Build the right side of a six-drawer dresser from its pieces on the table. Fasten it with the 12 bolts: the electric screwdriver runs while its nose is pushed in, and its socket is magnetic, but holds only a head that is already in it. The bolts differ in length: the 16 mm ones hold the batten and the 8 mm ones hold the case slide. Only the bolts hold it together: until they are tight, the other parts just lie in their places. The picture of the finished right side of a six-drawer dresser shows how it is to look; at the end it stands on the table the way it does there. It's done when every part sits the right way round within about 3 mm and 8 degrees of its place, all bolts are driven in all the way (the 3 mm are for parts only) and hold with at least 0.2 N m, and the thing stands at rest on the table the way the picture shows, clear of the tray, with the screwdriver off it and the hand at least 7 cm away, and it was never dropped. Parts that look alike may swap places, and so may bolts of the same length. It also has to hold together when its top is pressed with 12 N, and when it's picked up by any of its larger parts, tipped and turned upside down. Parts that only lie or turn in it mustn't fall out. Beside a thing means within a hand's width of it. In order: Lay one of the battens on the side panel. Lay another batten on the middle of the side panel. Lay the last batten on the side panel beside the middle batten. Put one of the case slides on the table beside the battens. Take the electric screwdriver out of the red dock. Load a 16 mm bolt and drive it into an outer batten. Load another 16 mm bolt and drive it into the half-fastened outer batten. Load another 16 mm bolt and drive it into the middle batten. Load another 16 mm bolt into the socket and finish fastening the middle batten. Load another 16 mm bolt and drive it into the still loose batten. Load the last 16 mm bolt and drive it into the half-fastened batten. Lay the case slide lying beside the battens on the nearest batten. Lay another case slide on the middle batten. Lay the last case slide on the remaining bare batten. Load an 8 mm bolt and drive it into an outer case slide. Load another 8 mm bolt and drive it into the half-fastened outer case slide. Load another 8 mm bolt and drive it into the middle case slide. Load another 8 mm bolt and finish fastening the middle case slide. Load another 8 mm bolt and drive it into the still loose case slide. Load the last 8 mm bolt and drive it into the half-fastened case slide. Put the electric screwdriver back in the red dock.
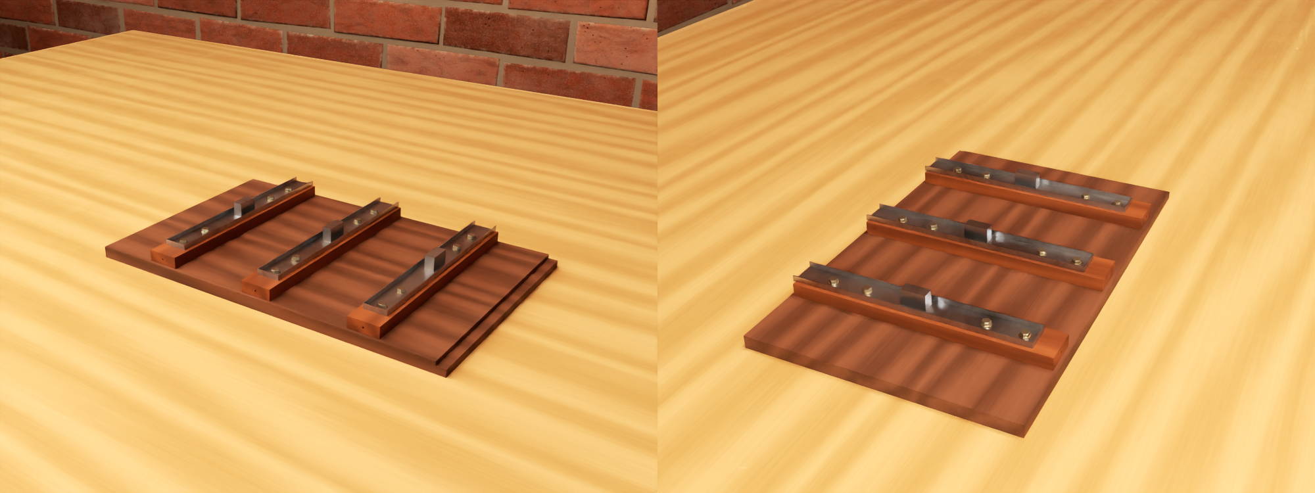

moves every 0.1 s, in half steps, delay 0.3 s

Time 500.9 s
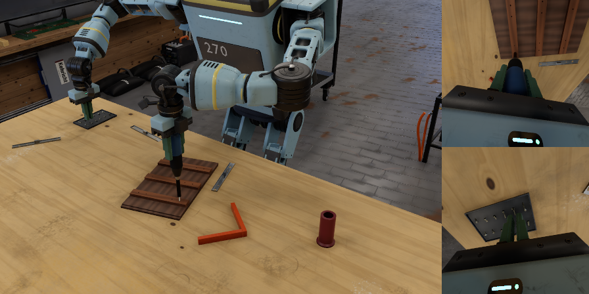C530 R365703668500600500432500427007e397602721 L466666529500600500563500578035e541610515

L502498496
L504500498
L504500500
L504500504
L502500506
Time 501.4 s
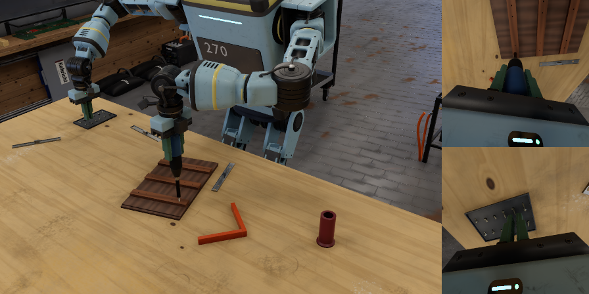C530 R365703668500600500432500427007e397602721 L466666528500600500563500578035e542610515

L500500504
L496500502
hold
L496498500
L498498498
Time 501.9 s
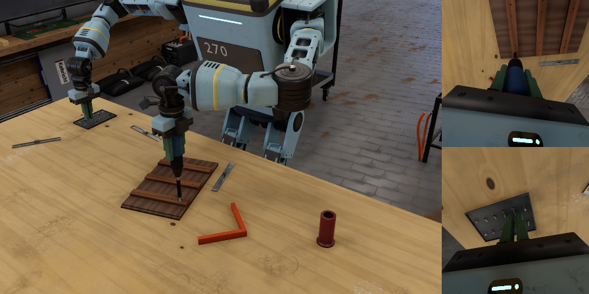C530 R365703668500600500432500427007e397602721 L466666529500600500563500578035e542611515

L500498498
L502500498
L502504500
hold
hold
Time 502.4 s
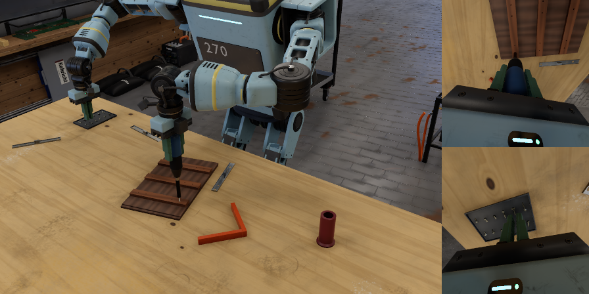C530 R365703668500600500432500427007e397602721 L466667529500600500563500578035e542611515

hold
hold
Le498584522
hold
hold
hold
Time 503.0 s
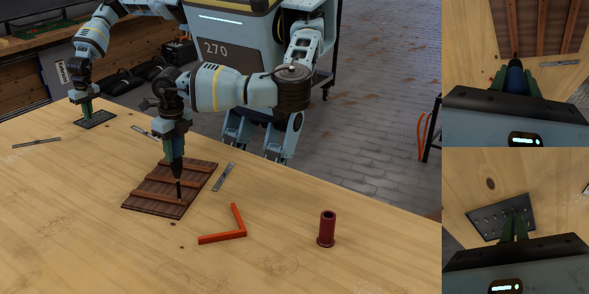C530 R365703668499600500432500427007e397602721 L465667529500600500563500577035e542617516

L500502500
L500508500
L500512500
L500512500
L500512500
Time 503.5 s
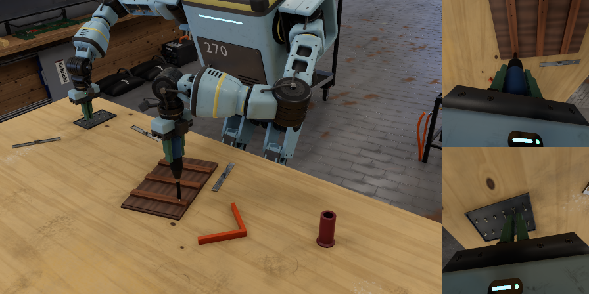C530 R365703668500600500432500427007e397602721 L466668529500600500563500578035e542622518

hold
R500500500
hold
hold
L500508500e502516506
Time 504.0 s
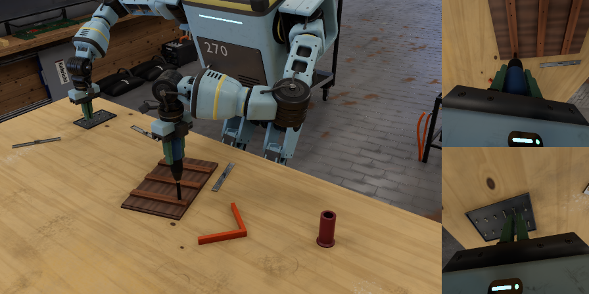C530 R365703668500600500432500427007e397602721 L466669529500600500563500578035e542623518

L500510500
hold
hold
hold
hold
